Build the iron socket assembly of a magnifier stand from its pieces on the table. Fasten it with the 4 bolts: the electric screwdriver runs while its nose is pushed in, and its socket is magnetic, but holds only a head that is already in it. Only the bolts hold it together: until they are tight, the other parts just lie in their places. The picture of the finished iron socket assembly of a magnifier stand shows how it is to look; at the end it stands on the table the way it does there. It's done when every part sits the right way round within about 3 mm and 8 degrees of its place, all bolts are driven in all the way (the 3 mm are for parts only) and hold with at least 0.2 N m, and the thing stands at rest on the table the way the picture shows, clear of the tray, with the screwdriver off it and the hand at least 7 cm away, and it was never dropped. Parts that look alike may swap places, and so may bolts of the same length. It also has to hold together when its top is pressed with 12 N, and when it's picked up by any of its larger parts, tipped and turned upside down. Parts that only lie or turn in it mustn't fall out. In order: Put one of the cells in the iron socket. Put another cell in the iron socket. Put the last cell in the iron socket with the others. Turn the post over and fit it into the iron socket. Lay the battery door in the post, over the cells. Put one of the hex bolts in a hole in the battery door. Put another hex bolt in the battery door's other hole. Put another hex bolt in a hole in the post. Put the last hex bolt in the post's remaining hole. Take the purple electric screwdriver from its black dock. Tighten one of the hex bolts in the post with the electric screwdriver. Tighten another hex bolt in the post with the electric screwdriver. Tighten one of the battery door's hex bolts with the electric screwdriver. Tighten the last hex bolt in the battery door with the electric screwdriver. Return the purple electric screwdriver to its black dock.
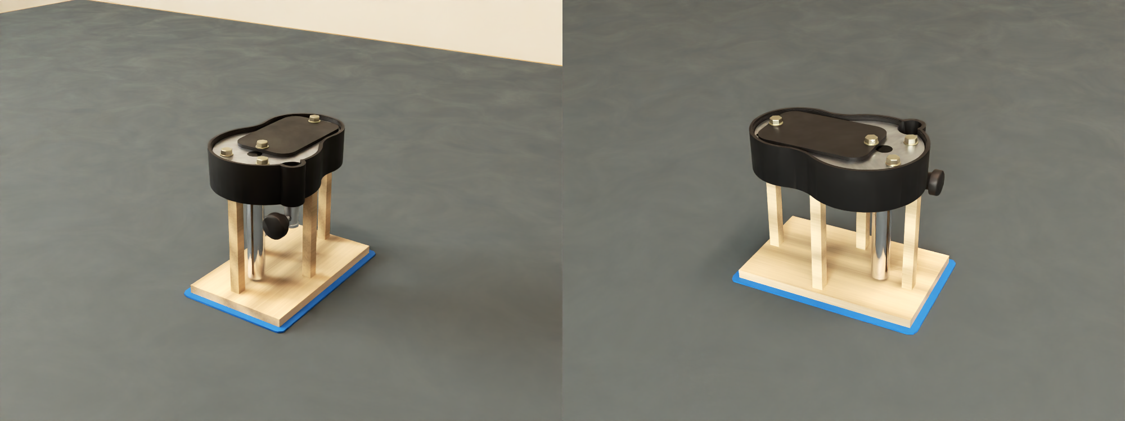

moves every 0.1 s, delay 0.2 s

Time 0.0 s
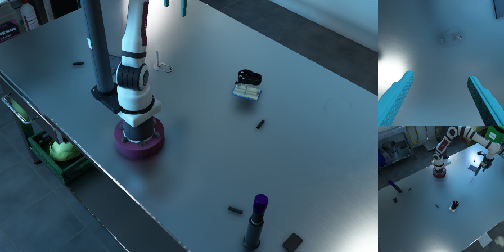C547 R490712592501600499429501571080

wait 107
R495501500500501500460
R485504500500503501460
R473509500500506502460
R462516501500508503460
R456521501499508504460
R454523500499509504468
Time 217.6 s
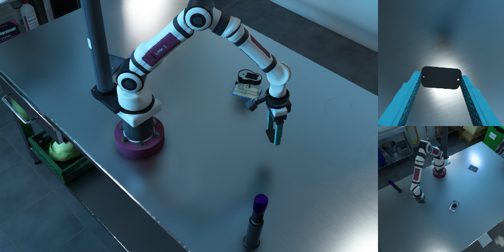C547 R573753475509600498480503598058

R495494553501481500500
R495496554501481500500
R495499555502480500500
R495500556502480500500
R495500556502480500500
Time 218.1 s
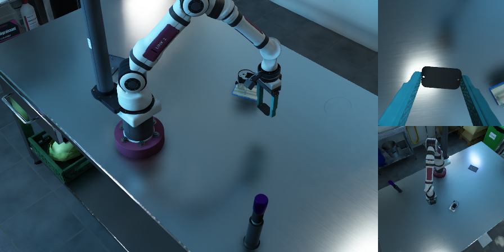C547 R569750506509600502445504583058

R495500556502480499500
R495499556502481499500
R495497555501481499500
R495499554501481499500
R495504551502481498500
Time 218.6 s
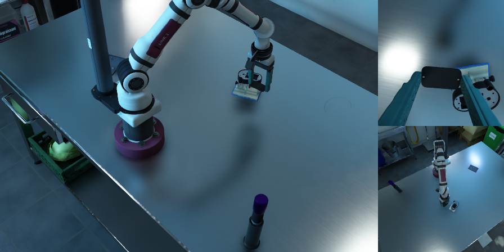C547 R566750532509599506421503562058

R497510540502485498500
R499514524502491499500
R500513511
hold
hold
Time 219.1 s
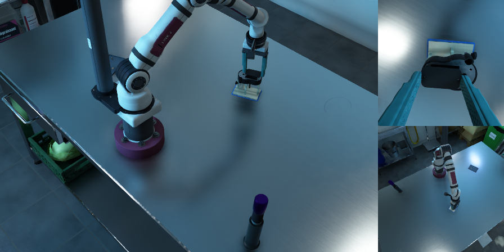C547 R564754554509599510407504537058

R500500501500499500500
hold
R500500500
hold
hold
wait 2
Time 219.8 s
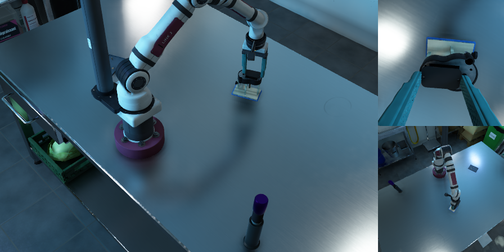C547 R564755555509599510407504536058

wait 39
R499501500
R497503499
R497503499
R499502500
hold
hold
hold
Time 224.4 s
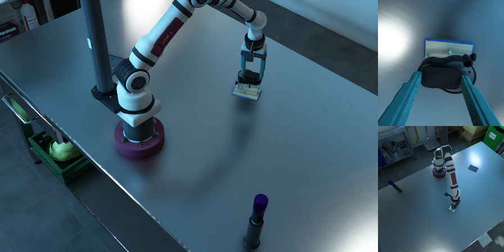C547 R563756554509599510407504536058

hold
hold
R500502500
R500503500
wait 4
R500500500500500500515
R500500500500500500506
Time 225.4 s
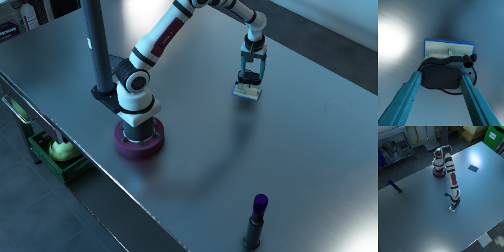C547 R563757554509599510407504536058

hold
R500495500500500500495
R500489500
R500486500500500500497
R500487500
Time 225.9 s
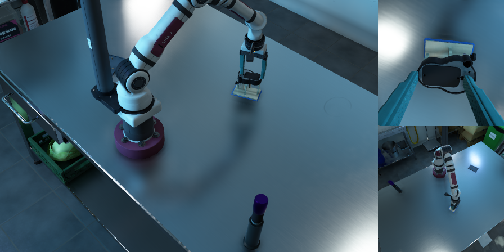C547 R563755554509599510407504536068

R500492501
hold
hold
hold
hold
hold
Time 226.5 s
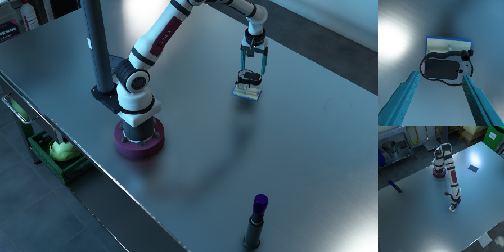C547 R563751555509599510407504536064

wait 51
R499499500500499500492
R491498503499494500500
R480496507499487499500
R467498511498479498500
R457501515497472498500
R451503516496469499500
R449504515497469499500
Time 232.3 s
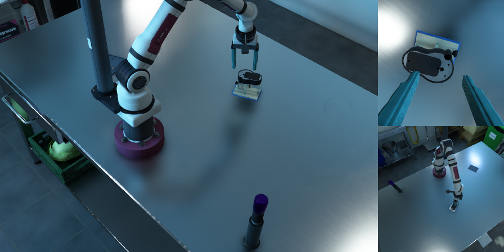C547 R552750558509599510401508514064

R448504515497468500500
R449504516497468500500
R450503516497468500500
R450503516497468500500
R450503516497468500500
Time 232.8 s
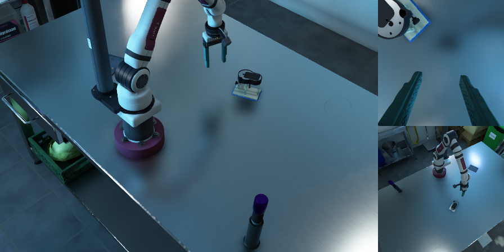C547 R526752566508599508410510457056

R450502516498468500500
R450502516498468500500
R449502516498468500500
R448502516498468501500
R447501515498468501500
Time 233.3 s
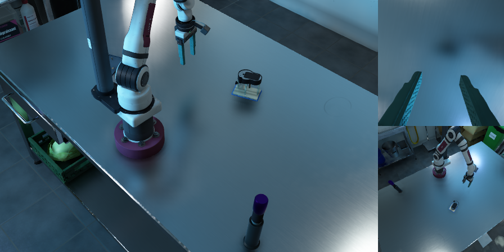C547 R500753574506600506449509414056

R447502516498468501500
R447504516498468501500
R447505516498468502500
R447504516498468502500
R447504517499468502500
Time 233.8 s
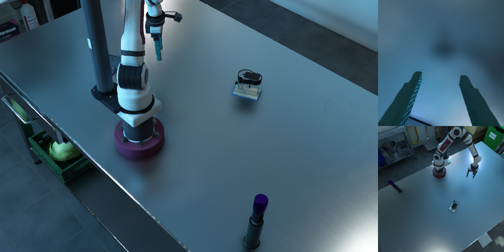C547 R472754582504600504505504400056

R448504517499468502500
R449504516499468502500
R448504514499468502500
R449505514499469502500
R453506515499470502500
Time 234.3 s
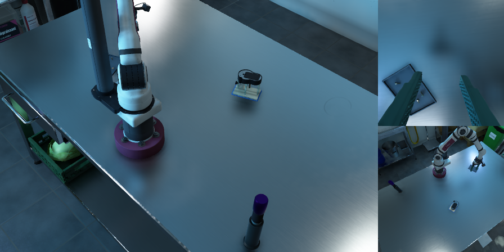C547 R445756590502600502559501419056

R464509511499476502500
R477512506500485502500
R489509503501493501500
R496504502501498501500
hold
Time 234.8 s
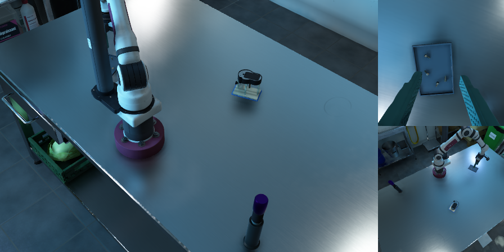C547 R427761594500600500586500450056

hold
hold
hold
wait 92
R500500500500501500460
R500500499500508500460
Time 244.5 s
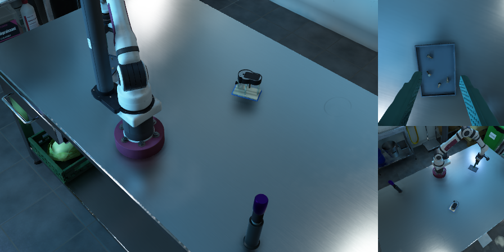C547 R426761595499600501587501450056

R499501499500517500460
R497502499500525500471
R497503499500529500500
R497503498500531500500
R497502498500531500500
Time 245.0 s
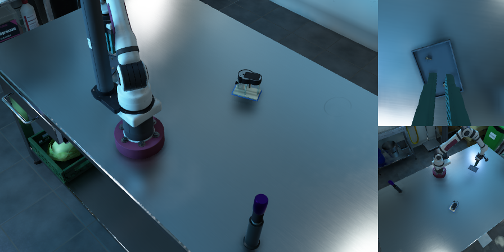C547 R425762594499600501570501428011

R497502499500531500500
R497503499500531500500
R497503498500531500500
R497503498500531500500
R496504499500531500500
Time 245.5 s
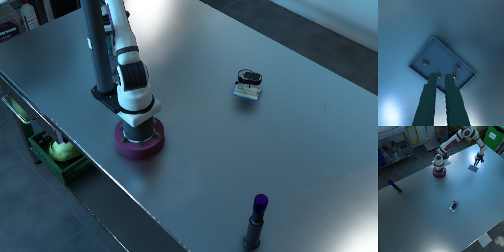C547 R424763594500600502520502402011

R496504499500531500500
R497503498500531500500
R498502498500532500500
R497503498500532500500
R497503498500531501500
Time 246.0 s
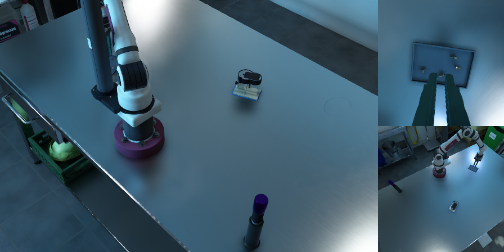C547 R422765593501600502469502405011

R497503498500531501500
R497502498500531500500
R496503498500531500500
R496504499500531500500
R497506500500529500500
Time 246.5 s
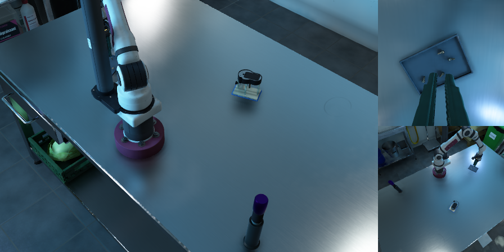C547 R420766592501600501418502443011

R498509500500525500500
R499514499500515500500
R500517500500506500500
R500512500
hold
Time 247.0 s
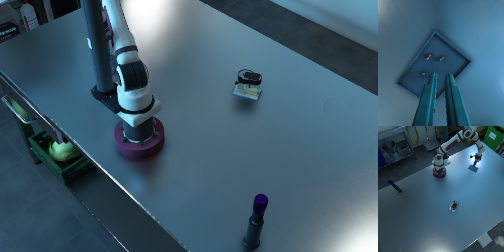C547 R419771592502600501402502479011

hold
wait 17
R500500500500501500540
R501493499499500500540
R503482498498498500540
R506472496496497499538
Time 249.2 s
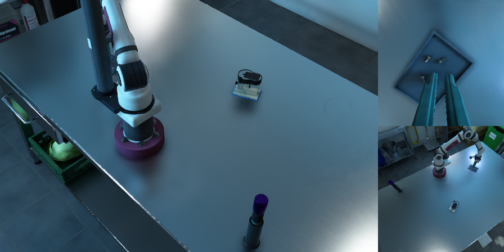C547 R419774592502600500402502481011

R510468494494496498500
R510476494494496498500
R507490496495497499500
R504499498497498499500
hold
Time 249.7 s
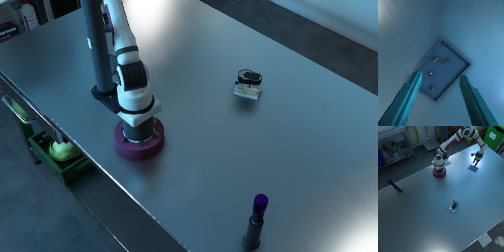C547 R423761590504600494403502476056

hold
hold
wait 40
R500500500500500500460
R502504503501495501460
R505509507503486502460
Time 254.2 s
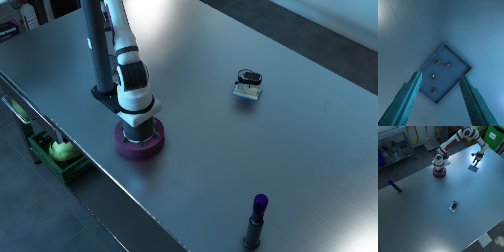C547 R424761589505600491404502474056

R508516509505480503472
R509521509506477503500
R506523507505482502500
R502523503503491501500
R500516501
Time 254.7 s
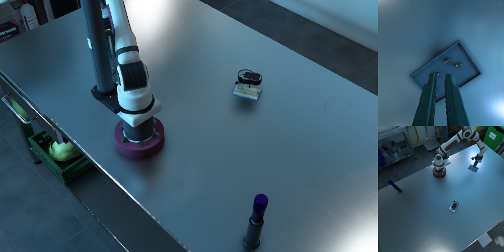C547 R426767592502600498413501450011

R500507500
hold
hold
R500500501
hold
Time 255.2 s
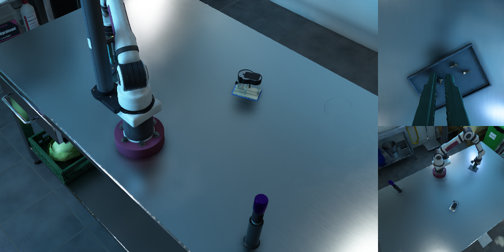C547 R427774593501600500418501443011

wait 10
R500501500
R500503500
R499505500
R499505500
R499505500
R500505500
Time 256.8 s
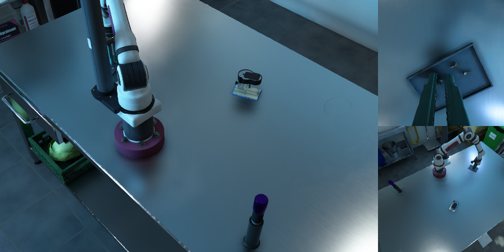C547 R427775593501600500418501443011

R500504500
R500504500
R500500500
hold
hold
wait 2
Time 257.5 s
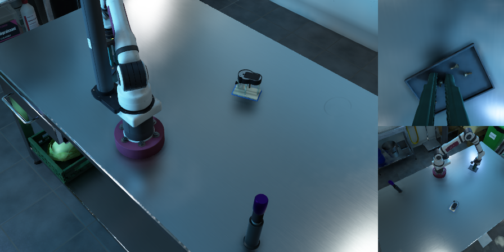C547 R427777593501600500418501443011

hold
R500500500500500500489
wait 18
R501494499
R502482498500499499500
R511475496499498497500
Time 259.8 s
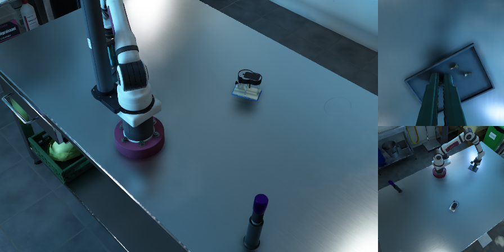C547 R427777593501600500418501443006

R528475493496497493500
R543478489494496490500
R551482485493495488500
R554485484493495487500
R555486484492495486500
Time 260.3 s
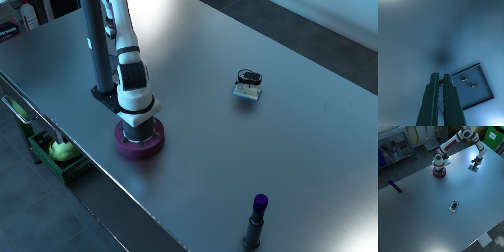C547 R440765590511599496421506439006

R554487484492494486500
R552489483492494486500
R552491484492495486500
R552491484491495487500
R553491484491495487500
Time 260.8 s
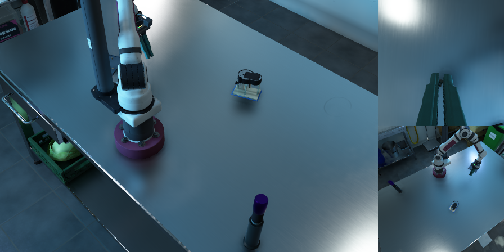C547 R465758582531594487429514431006

R554490484491495487500
R554490484490495487500
R554491483490495487500
R554492482490495487500
R553492483490495487500
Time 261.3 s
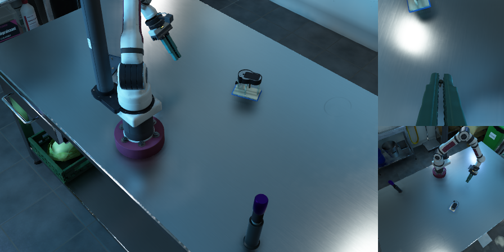C547 R496753573553581476440516422006

R552492484490496487500
R552491484490496487500
R552491484490496487500
R552491484489496487500
R553491485489496488500
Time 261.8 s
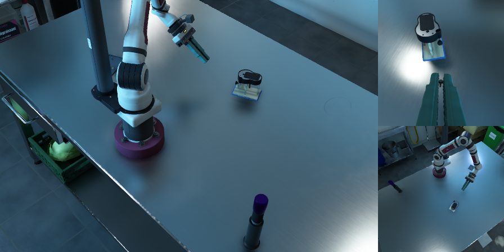C547 R523749565570563468449514415006

R554493485489496488500
R554495485489497488500
R553497485489497488500
R550500486489497488500
R546503486490497489500
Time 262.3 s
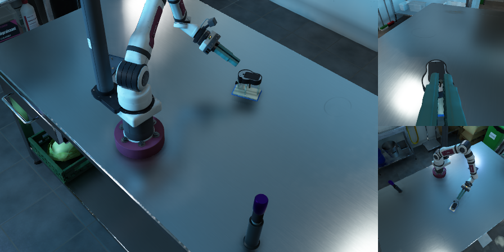C547 R552745557583541462455507411006

R535508489492498492500
R520514494495498495500
R508515497
R502509499
hold
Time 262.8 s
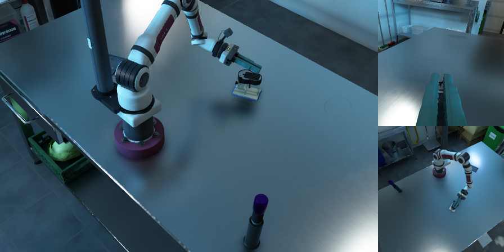C547 R569749552589523460459500409006

hold
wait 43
R500501499
R500504499
R500507499
R500506499
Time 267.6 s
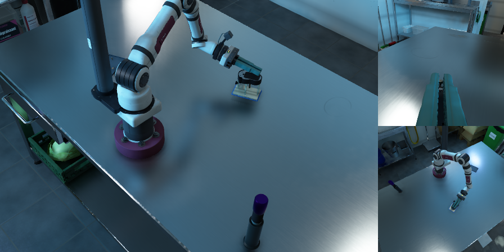C547 R570751552589523460459500409006

hold
hold
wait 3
R500501500
R500503500
hold
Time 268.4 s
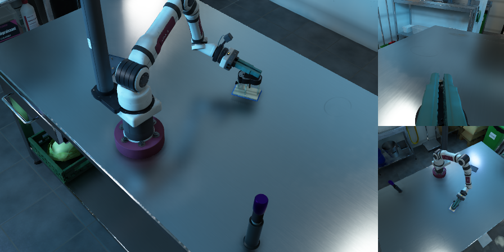C547 R570753551589523460459500409006

hold
hold
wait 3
R500502500
hold
R500502500
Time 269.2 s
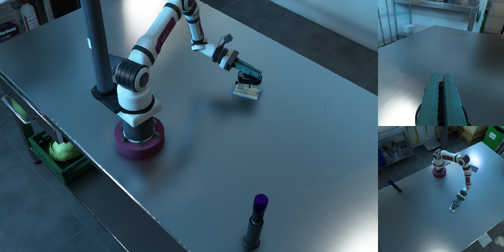C547 R570754551589523460459500409006

hold
R500500500
hold
hold
R500500500500500500514
R500500500500500500505
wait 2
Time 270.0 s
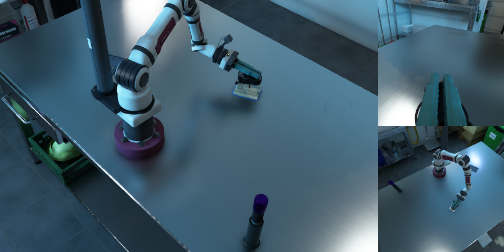C547 R570754551589523460459500409006

hold
hold
hold
hold
hold
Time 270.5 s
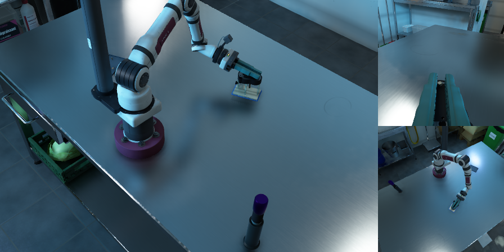C547 R570754551589523460459500409011

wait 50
R500492500
R500479499
R492473500505502500507
R479477503513504500500
R467486508521506500500
R459497512527509500500
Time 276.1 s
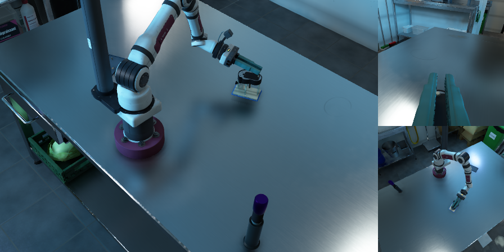C547 R568747551588525460459503409011

R454506513530511500500
R452509513530513500500
R451510513530514501500
R449511514530515502500
R449511513528516502500
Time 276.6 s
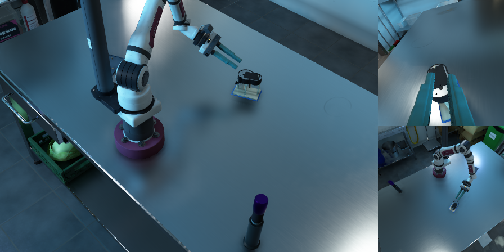C547 R547746557583543463446542427018

R450512512528518503500
R451512512527519504500
R451511513526520504500
R450511514525521504500
R449511514525522505500
